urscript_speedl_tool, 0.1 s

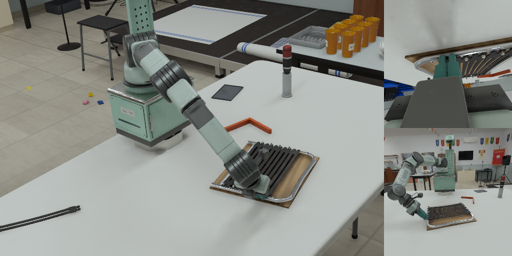R 138 971 1344, 29 81 52, -87 0 49, 6. Camera 1006, -4 47 88, 100 8 0

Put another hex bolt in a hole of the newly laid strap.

speedl(in_tool([0.006, 0.000, 0.008, 0.00, 0.00, 0.00]), a=5)
rq_move(246)
